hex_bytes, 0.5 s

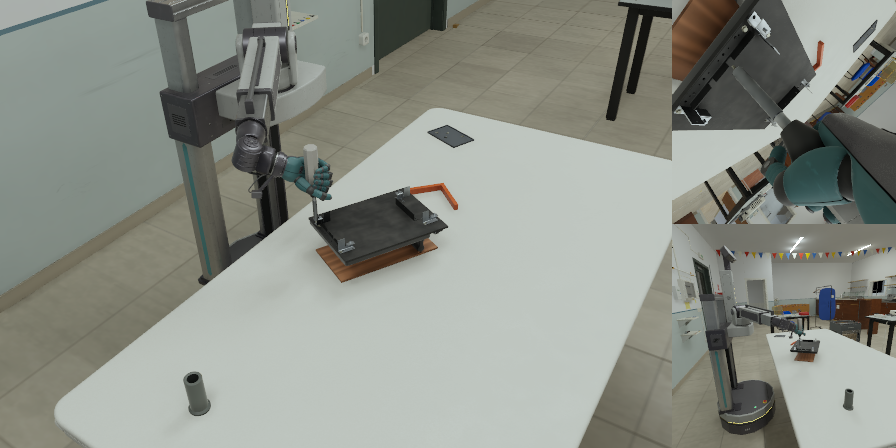R -48 854 1372, 77 17 -61, 51 41 75, 0, tips 36 65 101, 19 31 73, 5 28 74, -8 26 68, -21 27 68. Base. Camera 1103, -3 57 82, 100 4 0

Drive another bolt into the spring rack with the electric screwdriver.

9239108B08008067FDFFF800800800800800800800800800800800800800800800800800800
